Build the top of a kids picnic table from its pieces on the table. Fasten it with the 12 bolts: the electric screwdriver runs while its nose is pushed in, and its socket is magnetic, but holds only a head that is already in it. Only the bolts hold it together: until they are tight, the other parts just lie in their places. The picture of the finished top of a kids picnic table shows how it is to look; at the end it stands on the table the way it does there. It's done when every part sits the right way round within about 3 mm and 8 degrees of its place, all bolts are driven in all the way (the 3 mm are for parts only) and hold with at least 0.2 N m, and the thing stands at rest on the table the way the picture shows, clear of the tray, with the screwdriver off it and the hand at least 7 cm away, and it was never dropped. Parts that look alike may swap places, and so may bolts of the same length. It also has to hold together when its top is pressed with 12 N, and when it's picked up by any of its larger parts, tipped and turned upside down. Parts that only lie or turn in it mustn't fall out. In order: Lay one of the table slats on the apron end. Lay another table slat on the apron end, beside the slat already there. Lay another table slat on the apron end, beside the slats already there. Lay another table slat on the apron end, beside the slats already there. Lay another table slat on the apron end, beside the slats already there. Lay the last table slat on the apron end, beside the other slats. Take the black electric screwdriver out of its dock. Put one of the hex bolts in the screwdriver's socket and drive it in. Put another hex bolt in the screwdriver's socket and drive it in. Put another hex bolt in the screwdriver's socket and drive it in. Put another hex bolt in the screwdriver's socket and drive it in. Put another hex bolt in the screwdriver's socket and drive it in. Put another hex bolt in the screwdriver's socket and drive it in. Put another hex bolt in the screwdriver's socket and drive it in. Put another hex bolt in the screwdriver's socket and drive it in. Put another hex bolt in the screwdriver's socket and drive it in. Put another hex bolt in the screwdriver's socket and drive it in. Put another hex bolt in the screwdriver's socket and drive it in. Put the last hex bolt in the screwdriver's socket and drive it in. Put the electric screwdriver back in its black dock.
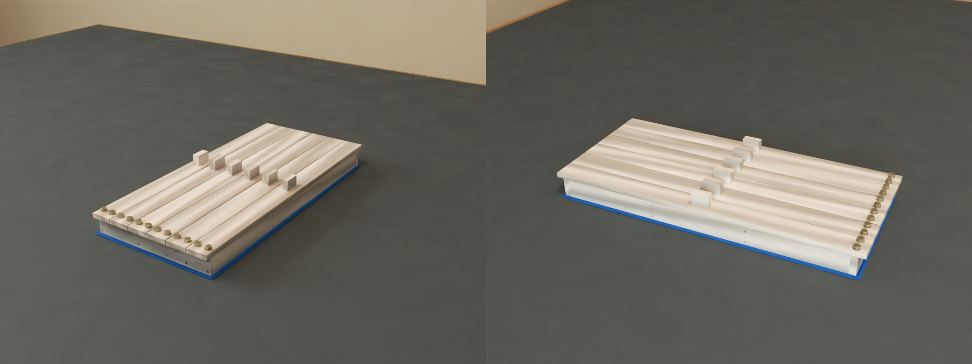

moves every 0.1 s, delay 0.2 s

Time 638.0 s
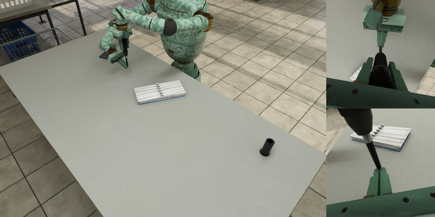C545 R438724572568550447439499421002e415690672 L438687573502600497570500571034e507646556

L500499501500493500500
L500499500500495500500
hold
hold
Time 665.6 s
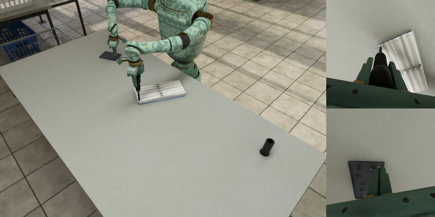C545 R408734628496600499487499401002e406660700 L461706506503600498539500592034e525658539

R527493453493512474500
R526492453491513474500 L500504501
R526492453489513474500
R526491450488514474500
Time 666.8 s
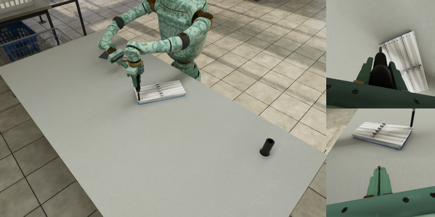C545 R438724573568550447439499421002e415689672 L461707506504600498539501592034e525659539

L500504500
hold
L500504501
hold
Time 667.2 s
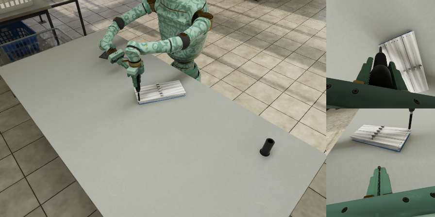C545 R438724572568550446439499421002e415690672 L461707506503600498538501592034e525659539

hold
L500504500
hold
R500500500500500499500
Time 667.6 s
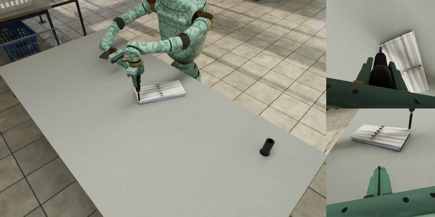C545 R438724572568550447439499421002e415690672 L461707506503600498539501592034e525659539

hold
hold
hold
hold
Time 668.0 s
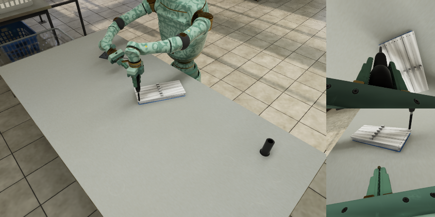C545 R438724572569549446439499421002e415690672 L461707506504600498539501592034e525659539

hold
hold
hold
hold
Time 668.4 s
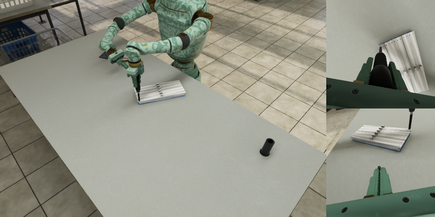C545 R438724572569549446439499421002e415690672 L461707506504600498539501592034e525659539

hold
hold
hold
hold
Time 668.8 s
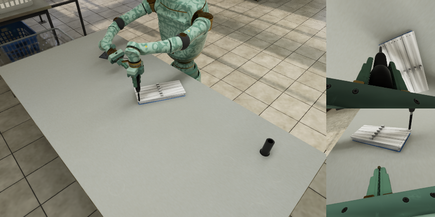C545 R438724572569549446439499421002e415690672 L461707506504600498538501592034e525659539

hold
hold
hold
hold
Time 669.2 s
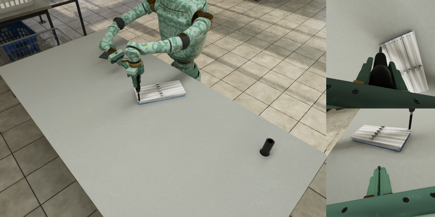C545 R438724572569549446439499421002e415690672 L461707506504600498538501592034e525659539

hold
hold
hold
L500502501
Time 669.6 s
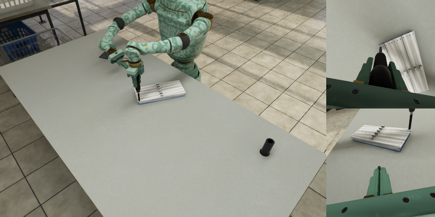C545 R438724572569549446439499421002e415690672 L461707506504600498538501592034e525659539

L501500501500498500500
L501498500500497500500
L501497500501496500500
L500497500
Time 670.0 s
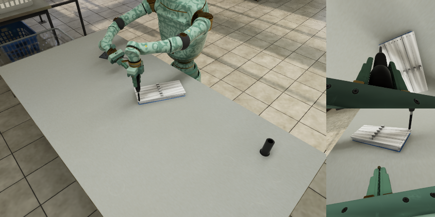C545 R438724572569549447439500421002e415690672 L461707506504600498537501593034e525659539

L500496500500499500500
L500494501
L501492501
L501490501
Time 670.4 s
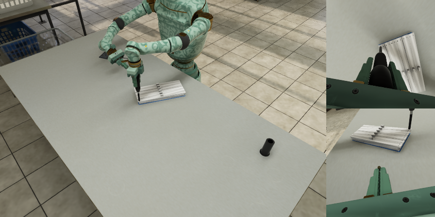C545 R438724572569549447439500421002e415690672 L461706506504600499534500594034e524658540

L501489501
L500486501
L500484501
L501486501
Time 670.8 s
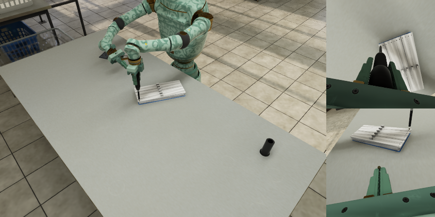C545 R438724572569549447439500421002e415690672 L461701506504600498534500594034e524656540

hold
hold
hold
hold
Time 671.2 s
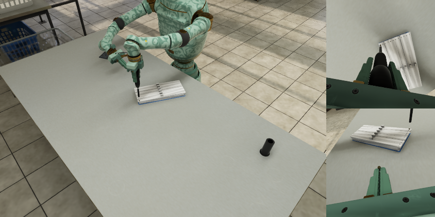C545 R438724572569549447439500421002e415690672 L461698506504600498534500594034e524654540

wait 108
L500497501
L500494503
L498491508
L495489516500501500500
L490487527500502500500
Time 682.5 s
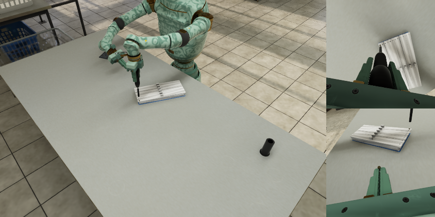C545 R438724572569549447439500421002e415690672 L461697507504600498534500594034e524654540

L487486537500503500500e501490502
L485486545500504500500
L485486547501504500500
L485487547501504500500
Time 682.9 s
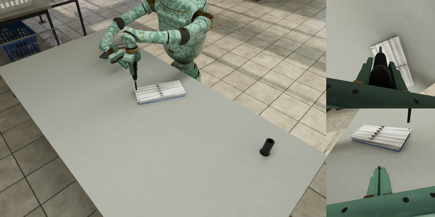C545 R438724572569549447439500421002e415690672 L456693519503600498537501593034e524651540

L485488546501504500500
L485489547500503500500
L484488548500503500500
L484487549500504500500
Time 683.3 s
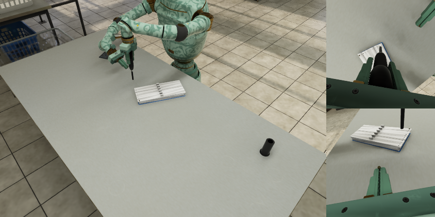C545 R438724572569549447439500421002e415690672 L450688539503600498542500591034e521647543

L485488548500504500500
L486488547501504500500
L486490544501504500500
L487493536500503501500
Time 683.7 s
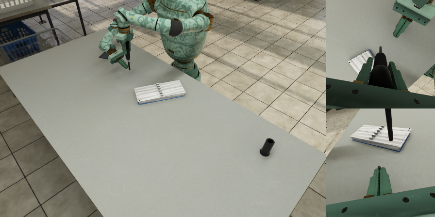C545 R438724572569549447439500421002e415690672 L443683559503600497547501588034e515643549

L490499524500502501500
R501499500 L494502514
L498504506
L500503502500500500500
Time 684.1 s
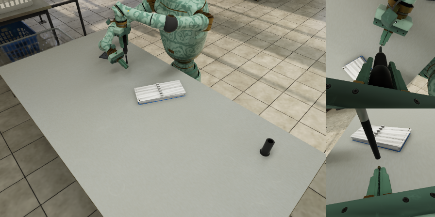C545 R438724572569549447439500421002e415690672 L438682572503600498551501586034e508640557

L501501500
hold
hold
hold
hold
